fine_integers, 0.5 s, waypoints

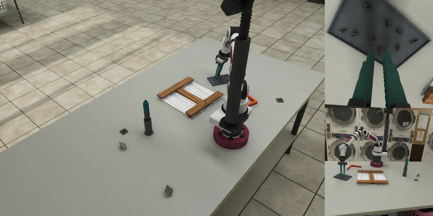R 352 -406 37, 21 0 -98, 1 100 0, 13. Camera -442 906 975, 55 -55 -62, -73 -68 -5
35193,-40607,3693,137,29330,49,1304

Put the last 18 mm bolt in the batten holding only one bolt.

35284,-40519,1624,14,29346,-60,1304
